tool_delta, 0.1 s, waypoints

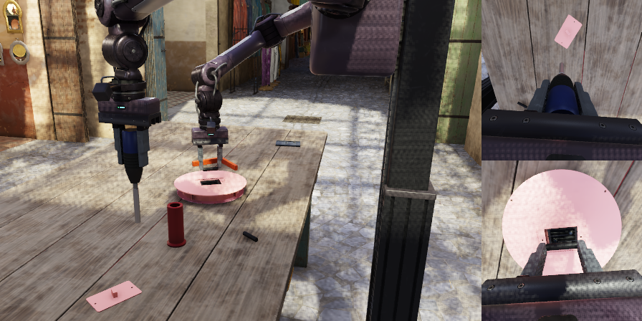R -95 415 1289, 0 100 0, -98 0 -21, 48. L -212 245 795, 0 100 0, -94 0 33, 37. Base. Camera 1273, 0 30 96, 100 -1 0

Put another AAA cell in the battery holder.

R500500500500500501494 L500500499500500500463 B500500500
